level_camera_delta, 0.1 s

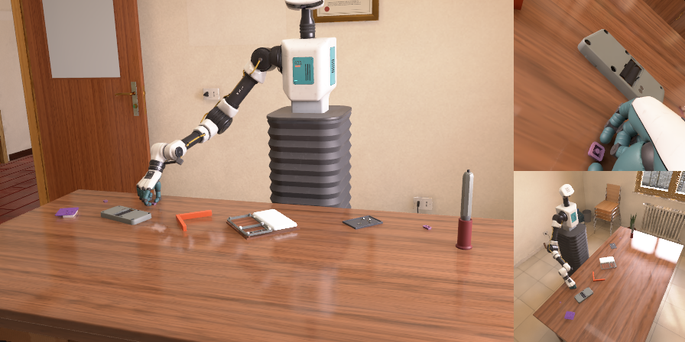R -440 657 2064, 0 100 0, -45 0 -89, 13, tips 17 27 107, 17 67 108, 7 43 74, -10 40 66, -22 39 60. Base. Camera 653, -1 25 97, 100 4 0

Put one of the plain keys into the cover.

R500497500500500500496t500504500i500497500m500500500r500500500l500500499 B500500500
